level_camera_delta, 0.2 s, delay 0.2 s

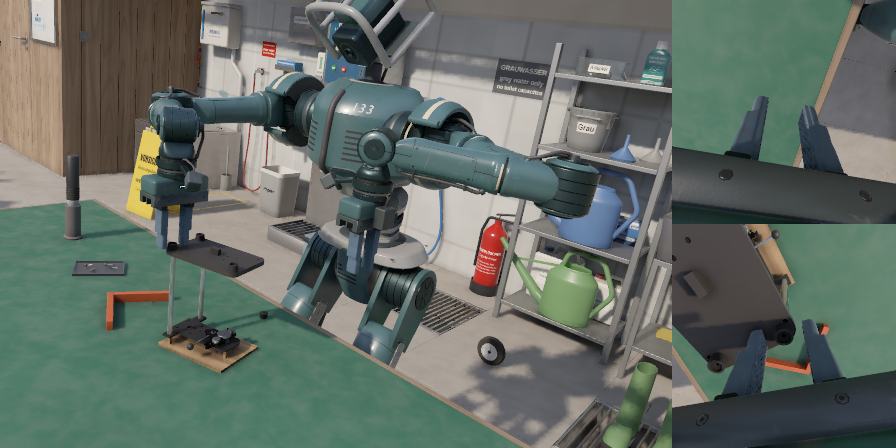R -251 375 981, 0 100 0, -68 0 -74, 34. L 90 357 929, 0 100 -1, 67 1 74, 30. Base. Camera 1348, 4 30 95, 99 -13 0

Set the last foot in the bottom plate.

R535460529500500500500 L500500500 B500500500
